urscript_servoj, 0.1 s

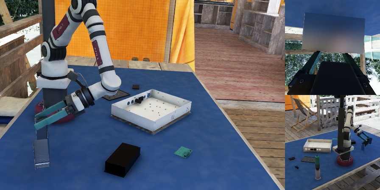R joints 50 42 109 -85 91 -48, 37 -359 151, -86 -27 -44, 26 -96 9, 71. Camera 282 -1167 557, 7 93 -35, 100 -5 8
servoj([0.8808, 0.7407, 1.9098, -1.4897, 1.5907, -0.8357])
rq_move(28)

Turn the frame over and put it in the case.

servoj([0.7803, 0.6456, 1.9417, -1.4225, 1.5921, -0.6468])
rq_move(60)
